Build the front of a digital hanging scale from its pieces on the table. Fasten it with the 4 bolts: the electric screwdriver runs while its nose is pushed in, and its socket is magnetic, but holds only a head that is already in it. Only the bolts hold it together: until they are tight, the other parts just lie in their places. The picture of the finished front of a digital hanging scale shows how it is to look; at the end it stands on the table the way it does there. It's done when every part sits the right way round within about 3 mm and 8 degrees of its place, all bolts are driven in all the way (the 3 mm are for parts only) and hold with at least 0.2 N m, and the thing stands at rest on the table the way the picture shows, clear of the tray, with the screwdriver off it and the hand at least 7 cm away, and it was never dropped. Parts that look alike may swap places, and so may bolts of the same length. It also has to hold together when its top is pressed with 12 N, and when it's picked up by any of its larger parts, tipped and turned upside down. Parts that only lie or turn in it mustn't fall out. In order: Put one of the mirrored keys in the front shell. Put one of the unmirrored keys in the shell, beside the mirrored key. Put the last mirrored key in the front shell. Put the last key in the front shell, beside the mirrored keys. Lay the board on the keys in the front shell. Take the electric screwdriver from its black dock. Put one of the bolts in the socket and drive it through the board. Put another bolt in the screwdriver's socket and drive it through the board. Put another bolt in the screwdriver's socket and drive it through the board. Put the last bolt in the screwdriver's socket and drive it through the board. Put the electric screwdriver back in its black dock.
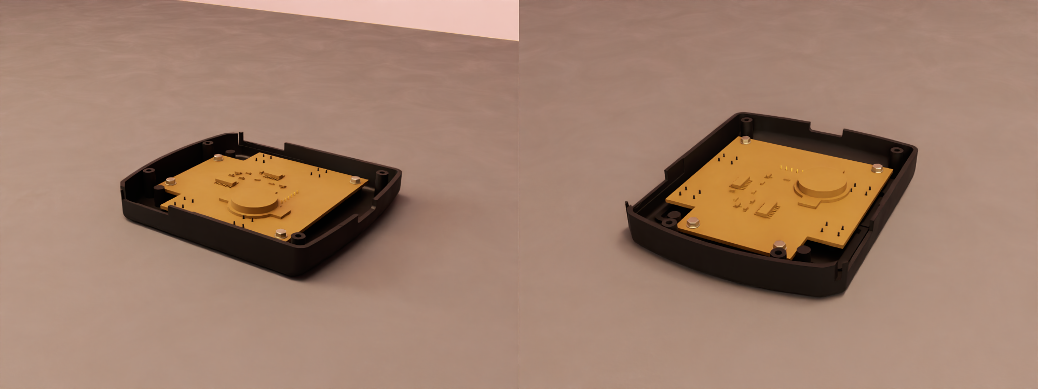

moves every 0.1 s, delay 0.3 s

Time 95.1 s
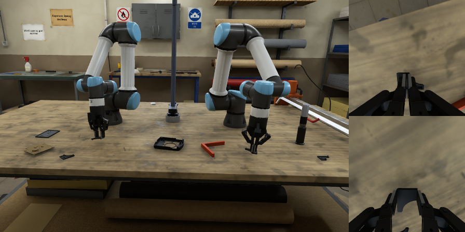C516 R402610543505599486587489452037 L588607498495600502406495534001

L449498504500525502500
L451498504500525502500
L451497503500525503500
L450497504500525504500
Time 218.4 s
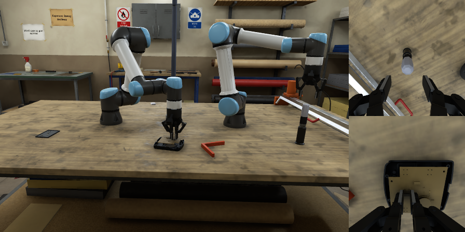C516 R500609537500600500403500525012 L673556552500600500415500553060

R500504500
R500503501
R500501500
R500501500
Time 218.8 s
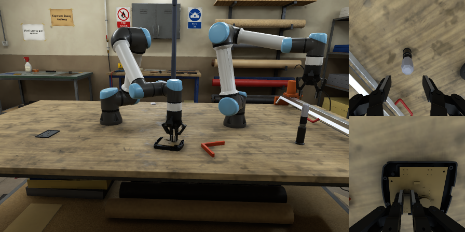C516 R500612537500600500403500525012 L673556552500600500415500553060

hold
R500501500
hold
hold
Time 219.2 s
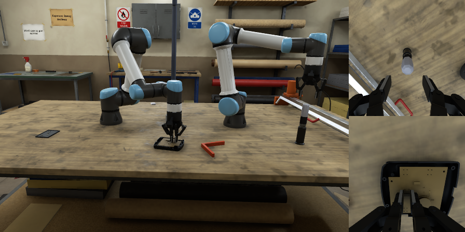C516 R500613537500600500403500525012 L673556552500600500415500553060

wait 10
R500500500499500500500
hold
hold
hold
